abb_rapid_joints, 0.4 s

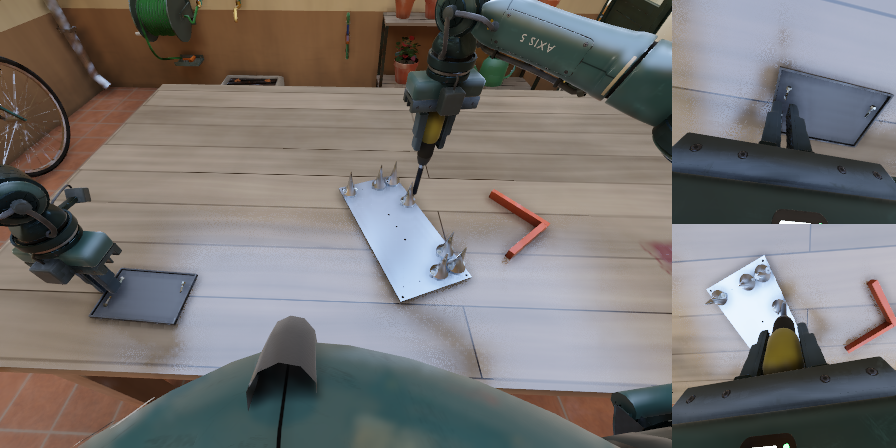R joints 92 38 -84 75 -91 97 37, 559 -242 166, 2 -1 -100, 0 -100 1, 35. L joints 93 69 -110 108 -94 73 27, 411 347 28, -1 0 -100, -21 -98 0, 8. Torso joints 310. Base. Camera 106 -10 475, 66 -8 -75, -13 -99 0
T_ROB_R: MoveAbsJ [91.9,38.2,-84.0,75.4,-91.4,96.6,37.1], vmax, fine, tool0;
T_ROB_R: g_MoveTo 34.6;
T_ROB_L: MoveAbsJ [92.7,69.3,-110.0,108.0,-94.4,73.3,26.8], vmax, fine, tool0;
T_ROB_L: g_MoveTo 8.1;
Set_torso [309.8];
Set_base [0.0,0.0,0.0];

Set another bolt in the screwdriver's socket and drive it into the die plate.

T_ROB_R: MoveAbsJ [91.3,38.5,-84.2,75.9,-91.4,96.3,37.4], vmax, fine, tool0;
T_ROB_R: g_MoveTo 0.8;
T_ROB_L: MoveAbsJ [92.7,69.2,-109.9,107.9,-94.3,73.3,26.8], vmax, fine, tool0;
T_ROB_L: g_MoveTo 9.0;
Set_base [0.0,-0.1,0.0];
